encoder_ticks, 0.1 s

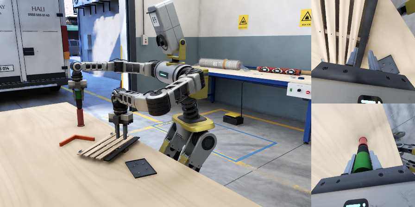R joints 92 54 -88 68 90 -94 107, 523 -406 940, 0 -1 -100, -100 7 0, 37. L joints 77 35 -89 113 78 -88 121, 380 101 844, 0 0 -100, -69 73 0, 30. Torso joints 368. Base. Camera 666 1272 1306, -36 -90 -24, -93 37 -1
3095,2666,1044,2816,3068,978,3268,37,2927,2448,1037,3329,2934,1042,3426,30,368,0,0,2048

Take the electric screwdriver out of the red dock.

3095,2668,1046,2820,3067,984,3270,0,2927,2448,1037,3329,2934,1042,3425,30,368,0,0,2048
